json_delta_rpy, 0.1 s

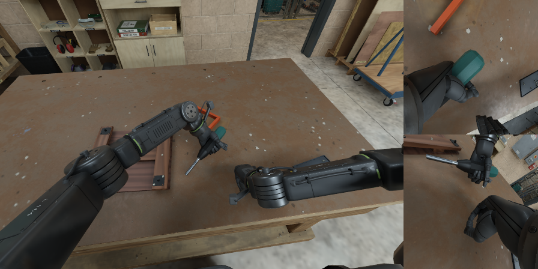R 380 -163 43, -1 0 -100, 100 6 -1, 0, tips 15 34 90, 16 45 91, 5 37 56, -8 35 50, -18 34 45. L 505 -143 71, -63 -71 -31, -45 1 89, 0, tips 13 -39 97, 19 -19 92, 6 -34 63, -8 -32 62, -19 -31 60. Base. Camera 132 -11 599, 65 -8 -76, -12 -99 0

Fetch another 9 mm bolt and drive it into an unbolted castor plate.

{"right": {"position": {"x": 0.4, "y": 8.6, "z": 0.0}, "rotation": {"roll": 0.2, "pitch": 0.0, "yaw": 3.2}}, "left": {"position": {"x": -0.6, "y": -0.6, "z": 0.4}, "index": {"index_x": 0.2, "index_y": -0.9, "index_z": 0.7}}}
